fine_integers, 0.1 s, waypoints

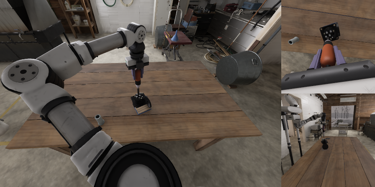R 707 -10 1107, 0 -1 -100, 34 -94 1, 34. Base. Camera 249 -4 1472, 67 -3 -75, -5 -100 0
70701,-1032,110673,30851,5462,-29,3398,0,0,0

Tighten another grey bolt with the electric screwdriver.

69396,-2997,111023,30864,5486,61,16,4,12,1
